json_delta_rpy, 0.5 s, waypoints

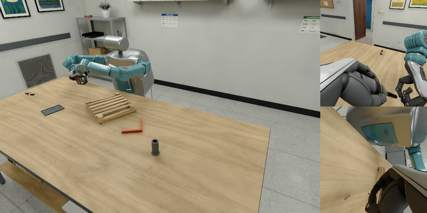R 481 -199 111, 44 34 -83, -66 75 -4, 0, tips 18 39 106, 19 51 108, 7 45 63. L 553 -133 215, -54 -42 -72, -67 73 8, 25, tips 20 -27 123, 23 -68 124, 6 -67 124. Base. Camera 1487 1180 761, -75 -45 -49, -50 87 -2

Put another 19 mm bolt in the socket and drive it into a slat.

{"right": {"position": {"x": 0.1, "y": 0.1, "z": 0.2}, "rotation": {"roll": 0.0, "pitch": 0.1, "yaw": -0.1}, "thumb": {"thumb_x": 0.7, "thumb_y": 3.7, "thumb_z": -2.0}, "index": {"index_x": 0.8, "index_y": -3.4, "index_z": -2.2}, "middle": {"middle_x": 0.0, "middle_y": -0.2, "middle_z": 0.2}}, "left": {"position": {"x": -9.8, "y": -5.9, "z": -9.4}, "rotation": {"roll": 0.0, "pitch": -0.1, "yaw": 0.0}, "grip": 0.10, "thumb": {"thumb_x": 1.1, "thumb_y": -32.0, "thumb_z": -13.1}, "index": {"index_x": -2.6, "index_y": 16.1, "index_z": -5.0}, "middle": {"middle_x": -0.1, "middle_y": 15.0, "middle_z": -8.0}}}
